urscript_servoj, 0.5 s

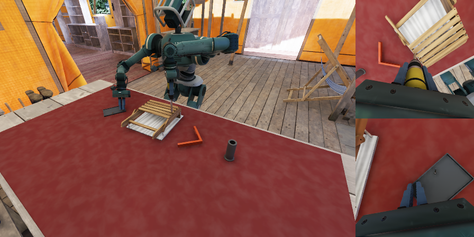R joints 50 40 -61 101 -128 70 22, 527 -143 29, 39 23 -89, 51 -86 0, 10. L joints 119 50 -112 101 -72 87 1, 463 247 228, 1 -1 -100, -71 -70 0, 34. Torso joints 331. Base. Camera 1087 734 598, -67 -48 -57, -57 82 -2
servoj([0.8762, 0.6999, -1.0701, 1.7590, -2.2427, 1.2263, 0.3855]) # right
rq_move(232) # right
servoj([2.0811, 0.8713, -1.9635, 1.7561, -1.2561, 1.5168, 0.0211]) # left
rq_move(176) # left
set_torso([0.331])
set_base([0.000, 0.000, 0.0000])

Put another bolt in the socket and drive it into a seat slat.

servoj([0.8552, 0.6962, -1.0752, 1.7440, -2.2683, 1.2013, 0.3998]) # right
servoj([2.0753, 0.8710, -1.9646, 1.7557, -1.2594, 1.5119, 0.0207]) # left
rq_move(255) # left
